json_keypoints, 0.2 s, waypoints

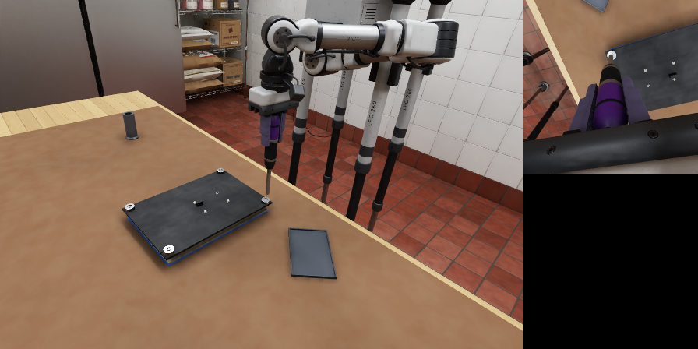R 622 173 216, 0 0 -100, 100 -4 0, 29. Base. Camera 1101 641 529, -59 -61 -52, -74 67 6
{"arm": {"points": [622.6, 172.0, 336.4, 597.7, 173.5, 216.4, 647.2, 171.7, 216.4]}, "base": [0.0, 0.0, 0.000]}

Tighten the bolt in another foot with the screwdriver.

{"arm": {"points": [622.3, 171.5, 337.8, 612.1, 172.4, 217.8, 632.2, 171.7, 217.8]}, "base": [0.0, -0.4, 0.000]}
